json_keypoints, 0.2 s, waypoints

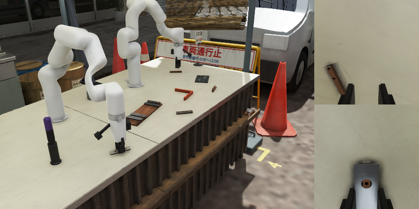R 609 -361 31, 0 0 -100, -90 44 0, 26. L 179 703 84, -1 -3 -100, 34 -94 2, 31. Camera 1492 -1143 757, -58 70 -41, 78 63 -3
{"right": {"points": [609.2, -361.9, 150.7, 630.1, -371.5, 30.7, 588.4, -351.0, 30.7]}, "left": {"points": [180.4, 706.8, 203.5, 187.8, 679.5, 84.1, 170.4, 727.1, 82.9]}}

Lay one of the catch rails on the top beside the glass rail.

{"right": {"points": [609.0, -361.6, 150.7, 618.1, -365.4, 30.7, 600.2, -356.6, 30.7]}, "left": {"points": [166.2, 745.3, 197.4, 179.8, 723.2, 77.5, 152.2, 765.8, 77.3]}}
